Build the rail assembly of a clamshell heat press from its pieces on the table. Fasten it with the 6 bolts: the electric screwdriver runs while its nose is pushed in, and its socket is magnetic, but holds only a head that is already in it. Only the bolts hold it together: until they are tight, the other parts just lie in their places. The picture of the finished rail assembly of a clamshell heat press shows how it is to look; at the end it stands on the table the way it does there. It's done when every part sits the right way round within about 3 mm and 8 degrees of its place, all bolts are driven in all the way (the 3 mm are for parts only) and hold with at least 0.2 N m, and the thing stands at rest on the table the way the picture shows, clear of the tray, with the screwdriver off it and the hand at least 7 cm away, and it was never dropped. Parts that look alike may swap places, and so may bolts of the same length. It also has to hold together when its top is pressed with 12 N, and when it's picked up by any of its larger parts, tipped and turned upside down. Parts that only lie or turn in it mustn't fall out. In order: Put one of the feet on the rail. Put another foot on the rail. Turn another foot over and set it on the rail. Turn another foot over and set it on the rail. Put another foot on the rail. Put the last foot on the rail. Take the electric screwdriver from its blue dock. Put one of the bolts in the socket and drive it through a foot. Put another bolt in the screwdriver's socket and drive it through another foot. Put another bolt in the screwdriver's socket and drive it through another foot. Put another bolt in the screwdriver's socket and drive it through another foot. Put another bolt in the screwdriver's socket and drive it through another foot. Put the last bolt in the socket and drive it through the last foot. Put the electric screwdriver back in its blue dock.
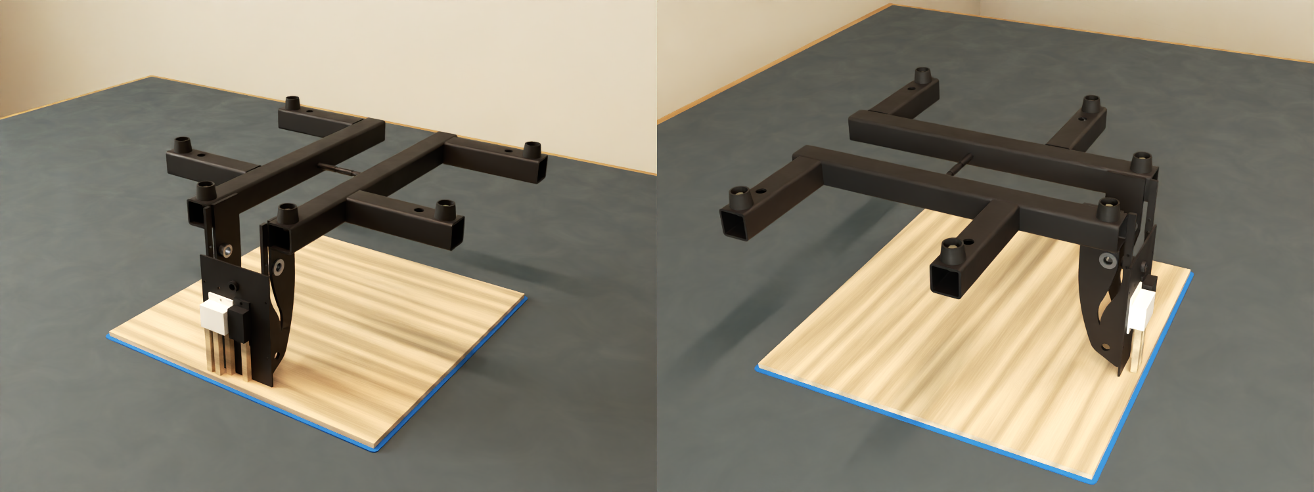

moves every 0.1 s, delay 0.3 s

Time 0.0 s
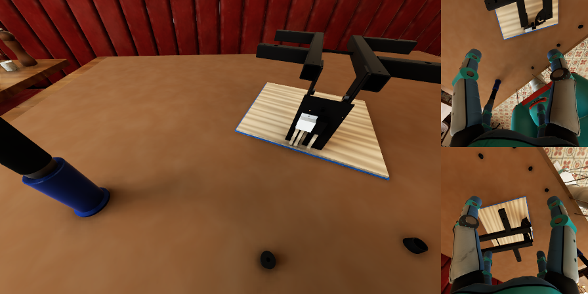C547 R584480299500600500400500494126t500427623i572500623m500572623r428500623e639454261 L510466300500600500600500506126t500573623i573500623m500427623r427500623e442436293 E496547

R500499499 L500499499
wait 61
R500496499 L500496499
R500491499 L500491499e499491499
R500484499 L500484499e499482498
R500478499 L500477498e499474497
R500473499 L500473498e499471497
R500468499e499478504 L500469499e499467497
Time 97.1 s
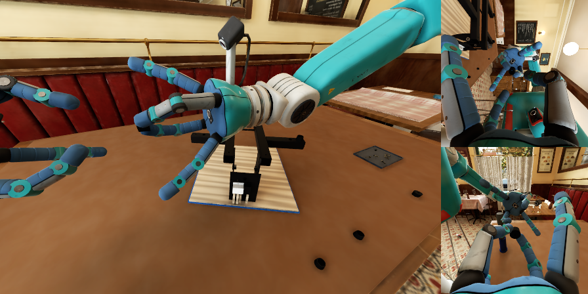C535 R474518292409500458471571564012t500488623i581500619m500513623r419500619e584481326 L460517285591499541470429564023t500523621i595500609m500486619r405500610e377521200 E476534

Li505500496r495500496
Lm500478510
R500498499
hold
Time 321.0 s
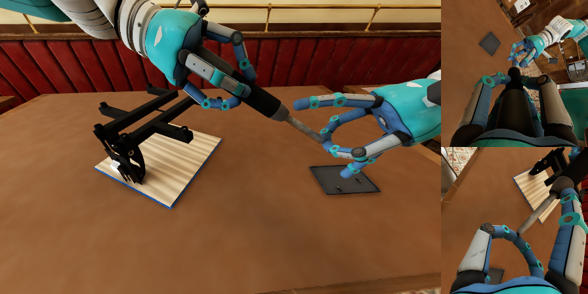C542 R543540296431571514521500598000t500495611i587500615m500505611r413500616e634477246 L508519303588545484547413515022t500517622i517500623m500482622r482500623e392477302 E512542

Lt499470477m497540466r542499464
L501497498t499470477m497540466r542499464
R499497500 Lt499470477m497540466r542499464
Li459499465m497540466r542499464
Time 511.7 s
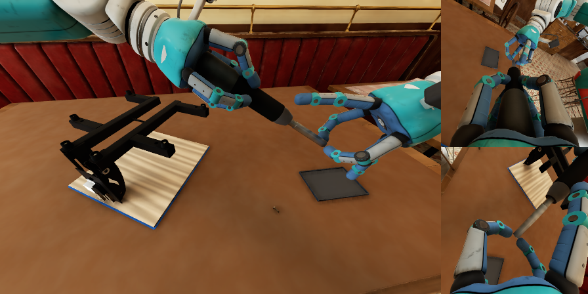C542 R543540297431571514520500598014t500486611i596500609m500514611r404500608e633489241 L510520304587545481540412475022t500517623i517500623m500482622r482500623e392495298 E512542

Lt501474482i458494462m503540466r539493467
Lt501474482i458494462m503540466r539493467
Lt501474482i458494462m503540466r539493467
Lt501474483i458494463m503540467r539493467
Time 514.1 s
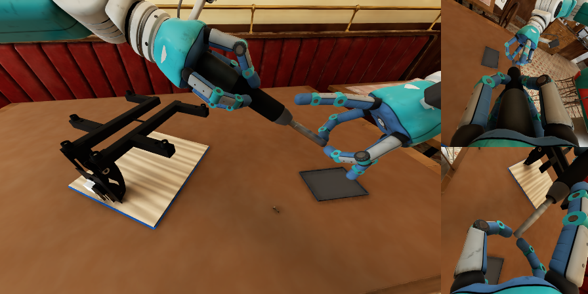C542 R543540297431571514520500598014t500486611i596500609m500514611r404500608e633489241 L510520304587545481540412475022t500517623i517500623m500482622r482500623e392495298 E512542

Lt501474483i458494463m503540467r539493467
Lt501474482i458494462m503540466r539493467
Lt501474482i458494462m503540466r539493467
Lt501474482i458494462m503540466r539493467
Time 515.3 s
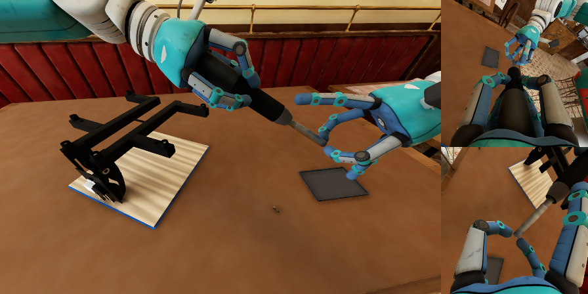C542 R543540297431571514520500598014t500486611i596500609m500514611r404500608e633489241 L510520304587545481540412475022t500517622i517500623m500482622r482500623e392495298 E512542

Lt501474483i458494463m503540467r539493467
Lt501474483i458494463m503540467r539493467
Lt501474482i458494462m503540466r539493467
Lt501474482i458494462m503540466r539493467
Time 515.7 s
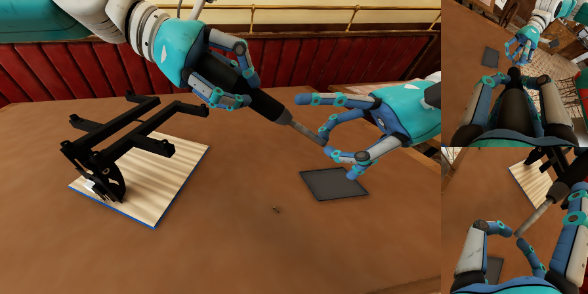C542 R543540297431571514520500598014t500486611i596500609m500514611r404500608e633489241 L510520304587545481540412475022t500517622i517500623m500482622r482500623e392495298 E512542

Lt501474482i458494462m503540466r539493467
Lt501474482i458494462m503540466r539493467
Lt501474482i458494462m503540466r539493467
Lt501474482i458494462m503540466r539493467
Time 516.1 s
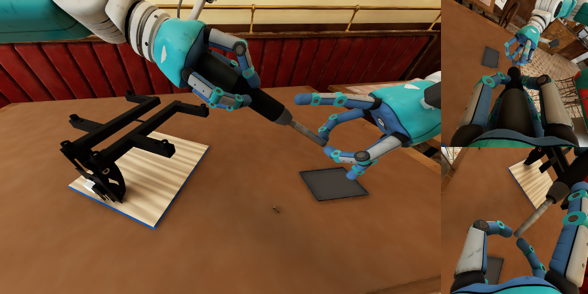C542 R543540297431571514520500598014t500486611i596500609m500514611r404500608e633489241 L510520304587545481540412475022t500517622i517500623m500482622r482500623e392495298 E512542

Lt501474482i458494462m503540466r539493467
Lt501474482i458494462m503540466r539493467
Lt501474482i458494462m503540466r539493467
Lt501474482i458494462m503540466r539493467
Lt501474482i458494462m503540466r539493467
Lt501474482i458494462m503540466r539493467
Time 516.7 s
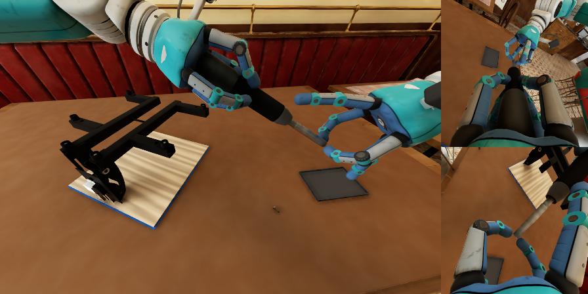C542 R543540297431571514520500598014t500486611i596500609m500514611r404500608e633489241 L510520304587545481540412475022t500517622i517500623m500482622r482500623e392495298 E512542

Lt501474483i458494463m503540466r539493467
Lt501474483i458494463m503540466r539493467
Lt501474482i458494462m503540466r539493467
Lt501474482i458494462m503540466r539493467
Lt501474482i458494462m503540466r539493467
Lt501474483i458494463m503540466r539493467
Lt501474483i458494463m503540466r539493467
Lt501474482i458494462m503540466r539493467
Lt501474482i458494462m503540466r539493467
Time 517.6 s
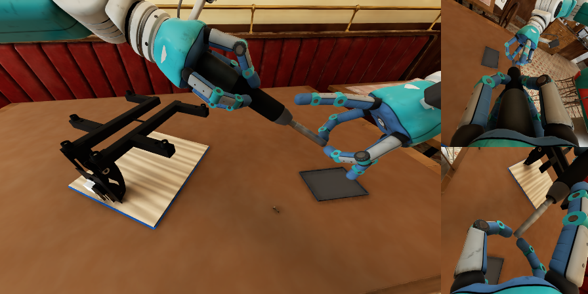C542 R543540297431571514520500598014t500486611i596500609m500514611r404500608e633489241 L510520304587545481540412475022t500517623i517500623m500482622r482500623e392495298 E512542

Lt501474482i458494462m503540466r539493467
Lt501474483i458494463m503540466r539493467
Lt501474483i458494463m503540466r539493467
Lt501474482i458494462m503540466r539493467
Lt501474482i458494462m503540466r539493467
Lt501474482i458494462m503540466r539493467
Lt501474483i458494463m503540466r539493467
Lt501474483i458494463m503540466r539493467
Lt501474482i458494462m503540466r539493467
Lt501474482i458494462m503540466r539493467
Lt501474482i458494462m503540466r539493467
Lt501474483i458494463m503540466r539493467
Lt501474483i458494463m503540466r539493467
Lt501474482i458494462m503540466r539493467
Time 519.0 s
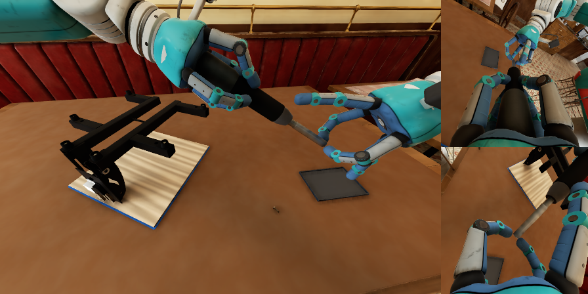C542 R543540297431571514520500598014t500486611i596500609m500514611r404500608e633489241 L510520304587545481540412475022t500517622i517500623m500482622r482500623e392495298 E512542

Lt501474482i458494462m503540466r539493467
Lt501474482i458494462m503540466r539493467
Lt501474483i458494463m503540466r539493467
R501497499 Lt501474483i458494463m503540466r539493467
R505493499 Lt501474483i458494463m503540466r539493467
R510488497 Lt501474482i458494462m503540466r539493467
R514486494499501498500 Lt501474482i458494462m503540466r539493467
R515490489497502496500 Lt501474483i458494463m503540466r539493467
R512500482495504494500 Lt501474483i458494463m503540466r539493467
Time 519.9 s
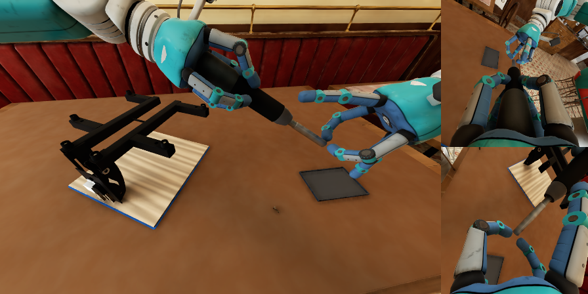C542 R546538296431571514520500598014t500486611i596500609m500514611r404500608e635488240 L510520304587545481540412475022t500517623i517500623m500482622r482500623e392495298 E512542

R507513474492507490500 Lt501474483i458494463m503540466r539493467
R500525469489510485500 Lt501474482i458494462m503540466r539493467
R493533469488512482500 Lt501474482i458494462m503540466r539493467
R489537476488514481500 Lt501474483i458494463m503540466r539493467
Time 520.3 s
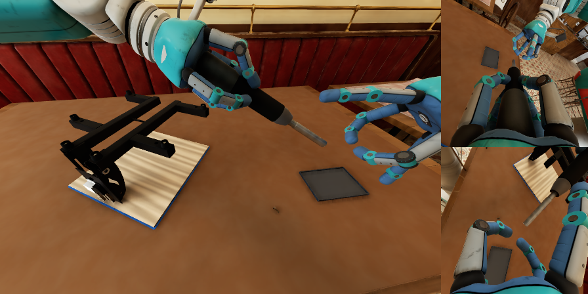C542 R551539289439578512527506596014t500486611i596500608m500514611r404500608e638483236 L510520304587545481540412475022t500517623i517500623m500482622r482500623e392495298 E512542

R487538485489515480500 Lt501474483i458494463m503540466r539493467
R484536496491514481500 Lt501474483i458494463m503540466r539493467
R482534507493514482500 Lt501474482i458494462m503540466r539493467
R483532517494514482500 Lt501474482i458494462m503540466r539493467
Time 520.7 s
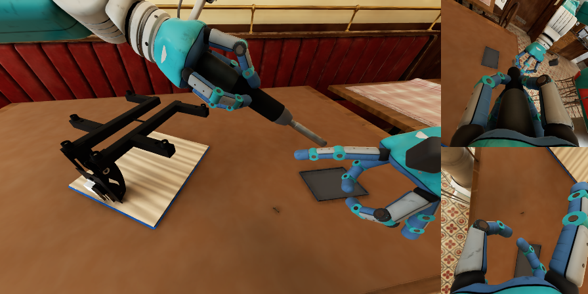C542 R548556279466594506548511587014t500486611i596500608m500514611r404500608e630491245 L510520304587545481540412475022t500517623i517500623m500482622r482500623e392495298 E512542

R485530522495513483500 Lt501474483i458494463m503540466r539493467
R488526520497510487500 Lt501474483i458494463m503540466r539493467
R491520515498506492500 Lt501474483i458494463m503540466r539493467
R495514508499503496500 Lt501474482i458494462m503540466r539493467
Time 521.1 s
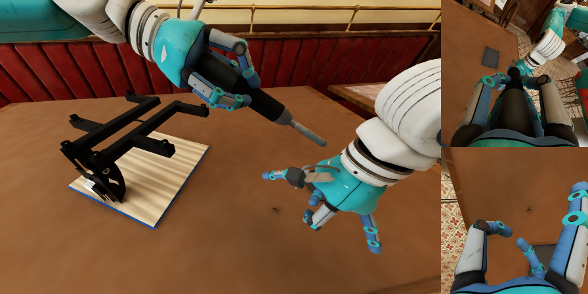C542 R541571285492600501566504575014t500486611i596500608m500514611r404500608e612502260 L510520304587545481540412475022t500517623i517500623m500482622r482500623e392495298 E512542

R498508503 Lt501474483i458494463m503540466r539493467
R500503500 Lt501474482i459494463m503540466r539493467
Lt501474482i459493463m503539468r539493467
Lt501474482i459494463m503539468r539493467
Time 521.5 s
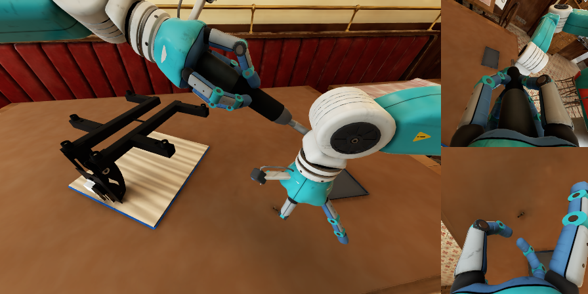C542 R539578289501600499571500570014t500486611i596500608m500514611r404500608e603506264 L510520304587545482540412475022t500517623i517500623m500482622r482500623e392495298 E512542

Lt501474482i459493464m503539468r539493467
Lt501474482i459493464m503539467r539493467
Lt501474482i459493464m503539467r539493467
Lt501474483i459493464m503539468r539493467
Lt501474482i459493464m503539468r539493467
Lt501474482i459493464m503539468r539493467
Lt501474482i459493464m503539468r539493467
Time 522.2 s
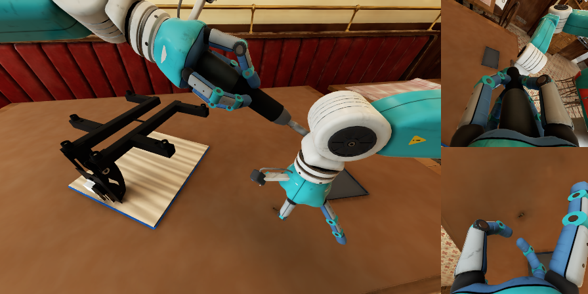C542 R539579289500600499571500571014t500486611i596500608m500514611r404500608e604506263 L510520304587545482540412474022t500517623i517500623m500482622r482500623e392495298 E512542

Lt501474482i459493464m503539468r539493467
Lt501474482i459493464m503539468r539493467
Lt501474482i459493464m503539468r539493467
Lt501474482i459493464m503539468r539493467
Lt501474482i459493464m503539468r539493467
Lt501474482i459493464m503539468r539493467
Lt501474482i459493464m503539468r539493467
Lt501474482i459493464m503539468r539493467
Lt501474482i459493464m503539468r539493467
Lt501474482i459493464m503539468r539493467
Lt501474482i459493464m503539468r539493467
Lt501474482i459493464m503539468r539493467
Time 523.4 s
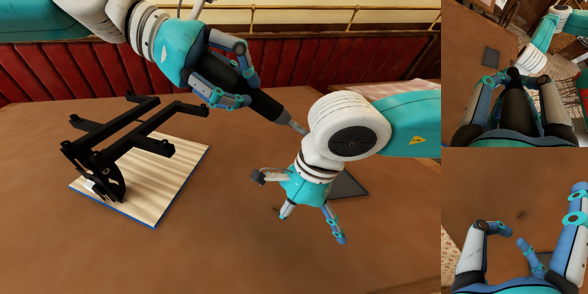C542 R539579289500600499571500571014t500486611i596500608m500514611r404500608e604506263 L510520304587545482540412474022t500517623i517500623m500482622r482500623e392495298 E512542

Lt501474482i459493464m503539468r539493467
Lt501474482i459493464m503539468r539493467
Lt501474482i459493464m503539468r539493467
Lt501474482i459493464m503539468r539493467
Lt501474482i459493464m503539468r539493467
Lt501474482i459493464m503539468r539493467
Lt501474482i459493464m503539468r539493467
Lt501474482i459493464m503539468r539493467
Lt501474482i459493464m503539468r539493467
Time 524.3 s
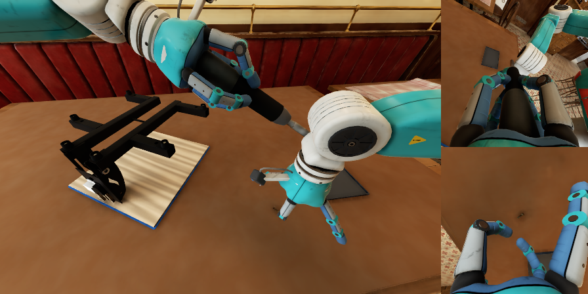C542 R539579289500600499571500571014t500486611i596500608m500514611r404500608e604506263 L510520304587545482540412474022t500517623i517500623m500482622r482500623e392495298 E512542

Lt501474482i459493464m503539468r539493467
Lt501474482i459493464m503539468r539493467
Lt501474482i459493464m503539468r539493467
Lt501474482i459493464m503539468r539493467
Lt501474482i459493464m503539468r539493467
Lt501474482i459493464m503539468r539493467
Lt501474482i459493464m503539468r539493467
Lt501474482i459493464m503539468r539493467
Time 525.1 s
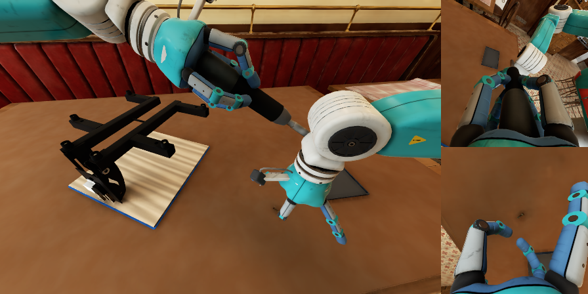C542 R539579289500600499571500571014t500486611i596500608m500514611r404500608e604506263 L510520304587545482540412474022t500517623i517500623m500482622r482500623e392495298 E512542

Lt501474482i459493464m503539468r539493467
Lt501474482i459493464m503539468r539493467
R499499499 Lt501474482i459493464m503539468r539493467
R498503501 L496495500t501474482i459493464m503539468r539493466
R496509503500502500500 L490492501t501474482i459493464m503539468r539493466
R493516504 L484487505499500500500t501474482i459493465m503539469r539493467
R492520503501503500500 L481483510497500500500t501474482i459493466m503539469r539493467
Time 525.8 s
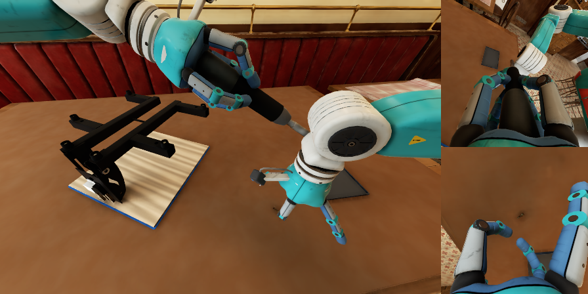C542 R539579289500600500571500571014t500486611i596500608m500514611r404500608e603506264 L509520304587545482540412474022t500517623i517500623m500482622r482500623e392495298 E512542

R494518502 L479482512496499500500t501474482i459493466m503539468r539493467
R498515501 L478483512495498500500t501474482i459493465m503540467r539493466
R499509501 L475487507494498501500t501474482i458494463m503540467r539493466
R500505500 L472492500494497501500t501474482i458494462m503539468r539493467
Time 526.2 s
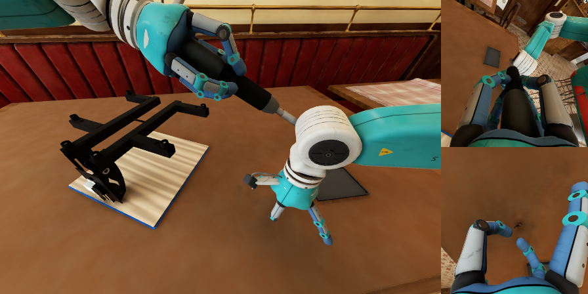C542 R536587291500600500573500568014t500486611i596500608m500514611r404500608e598511263 L502515308587545481541412477022t500517623i517500623m500482622r482500623e386492295 E512542

L476499492495497501500t501474482i458494463m503539468r539493467
Rt500502501m500498501 L484505488496498501500t501474482i458493464m503539468r539493467
Rt500504501m500496501 L494507490497499500500t501474482i458493463m503540467r539493467
L501505493t501474482i458494463m503540467r539493467
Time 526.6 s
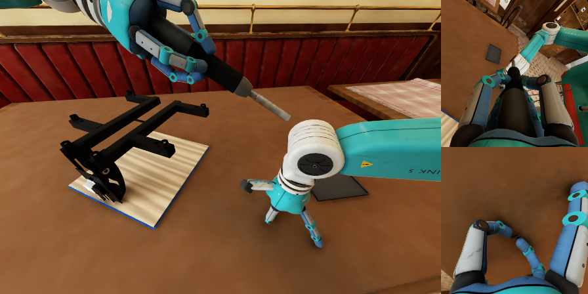C542 R536591292500600500574500568013t500487610i596500608m500513610r404500608e597512263 L491511310588545481543411486022t500517622i517500623m500482622r483500623e378489289 E512542

Rt500504501m500496501 L503502497t501474482i458494463m503539468r539493467
Rt500504501m500496501 Lt501474482i458494463m503539468r539493467
Rt500504501m500496501 L500498499t501474482i458494463m503539468r539493467
Rt500504501m500496501 L500498499500499501500t501474482i458493463m503540467r539493467
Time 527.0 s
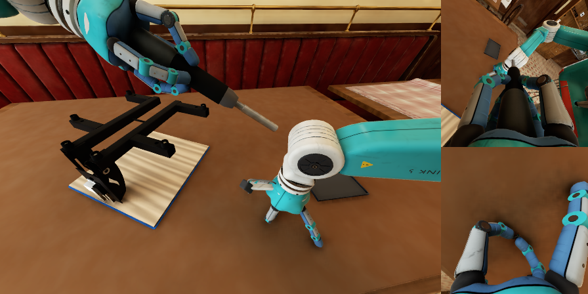C542 R536591292500600500574500568006t500491610i596500608m500510610r404500608e597512263 L489515306588544481543410490022t500517622i517500623m500482622r483500623e376490287 E512542

Rt500502501m500498501 Lt501474482i458493463m503540467r539493467
Rt500501498i499500501m500496497r501500501 L500497500500500500500t501474482i458493463m503539468r539493467
Rt500502497i498500502m500495496r504500504 Lt501474482i458493463m503539468r539493467
Rt500504498i497500502m500494496r505500504 Lt501474482i458493463m503539468r539493467
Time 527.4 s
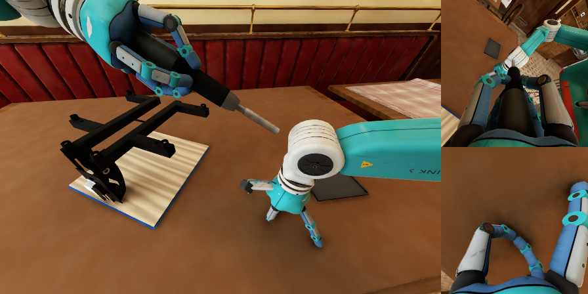C542 R536590292500600500573500568000t500495611i596500608m500507611r404500608e597512263 L490515306587545482544411490022t500517622i517500623m500482622r483500623e376489288 E512542

Ri496500503r505500504 Lt501474482i458493463m503540467r539493467
Rt500504499i496500503 Lt501474482i458493463m503540467r539493467
Ri498500502r505500504 Lt501474482i458493464m503539468r539493467
Lt501474482i458493463m503539468r539493467
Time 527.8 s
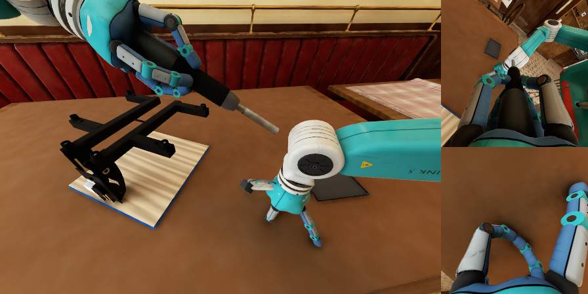C542 R536591292500600500574500568000t500495611i593500611m500506611r407500611e597512263 L489515306587545481544411490022t500517622i517500623m500482622r483500623e376489288 E512542

Ri498500502 Lt501474482i458494463m503539468r539493467
Ri496500503r504500503 Lt501474482i458494463m503540467r539493467
Rr503500502 Lt501474482i458493463m503540467r539493467
Ri495500503 Lt501474482i458493464m503539468r539493467
R500499499r504500503 Lt501474482i458493463m503539468r539493467
R500494498i497500503r505500504 Lt501474482i458494463m503539468r539493467
R501484498500499501500i498500502m500493496 Lt501474482i458494463m503540467r539493467
R504471498501496505500t500504497i497500502m500493495r504500503 Lt501474482i458493463m503540467r539493467
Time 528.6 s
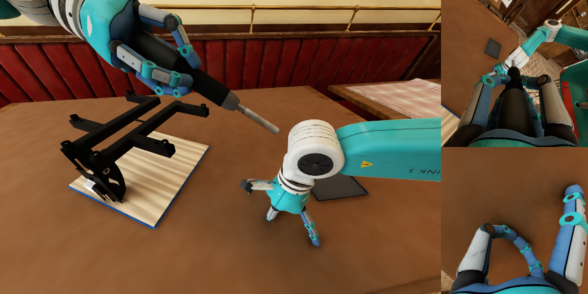C542 R536590292500600500573500568000t500495611i591500612m500506611r408500612e597512263 L490515306587545481544411490022t500517622i517500623m500482622r483500623e376489288 E512542

R511461498503491511500t500504496i499500500m500492494 Lt501474482i458493464m503539468r539493467
R519456496506485518500t500505496i501500499m500491493r502500501 Lt501474482i458493463m503539468r539493467
R524453496509481523500t500505495i503500498r502500501 Lt501474482i458494463m503539468r539493467
R524453497512479526500t500506495i503500498m500490492r503500502 Lt501474482i458494463m503540467r539493467
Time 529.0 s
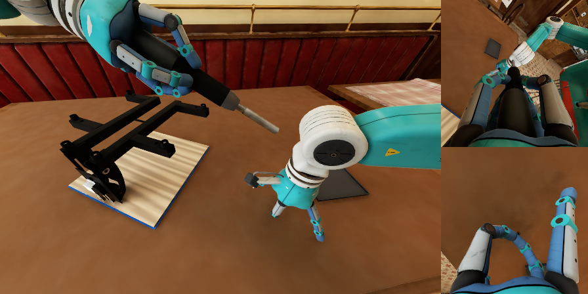C542 R538580291492600502569504573000t500496611i585500617m500506611r413500616e606506262 L489515306587545481544411490022t500517622i517500623m500482622r483500623e376489288 E512542

R521453499514479527500i502500499m500489491r504500503 Lt501474482i458493463m503540467r539493467
R517453503515480525500t500507494m500488490r505500503 Lt501474482i458493463m503539468r539493467
R512456507515484521500i499500501r503500502 Lt501474482i458493463m503539468r539493467
R505463509513489516500t500508494i498500501m500487490 Lt501474482i458493463m503539468r539493467
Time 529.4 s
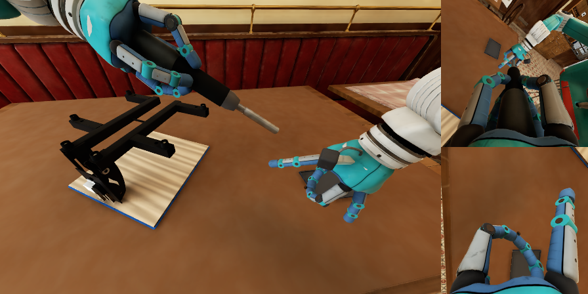C542 R547560291454588510540510591000t500495611i587500616m500506611r416500618e629493246 L489515306587545481544411490022t500517622i517500623m500482622r483500623e376489288 E512542

R497471508508493511500r502500501 Lt501474482i458493463m503540467r539493467
R489478507504496505500r501500501 Lt501474482i458493463m503540467r539493467
R484486506 Lt501474482i458493463m503539468r539493467
R485493504500500500500 Lt501474482i458493463m503539468r539493467
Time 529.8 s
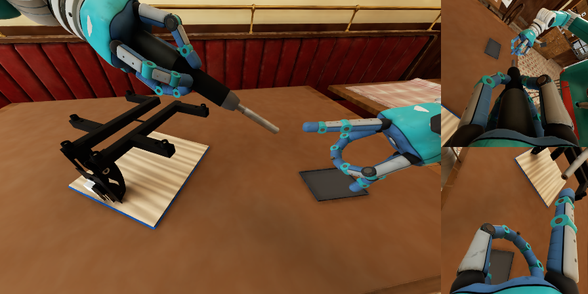C542 R549544294432572515522501598000t500496611i584500618m500506611r419500620e636488238 L489515306587545481544411490022t500517622i517500623m500482622r483500623e376489288 E512542

R490498502i503500498r497500498 Lt501474482i458493463m503539468r539493467
Lt501474482i458493463m503540467r539493467
Rm500487489 Lt501474482i458493463m503540467r539493467
Lt501474482i458493463m503539468r539493467
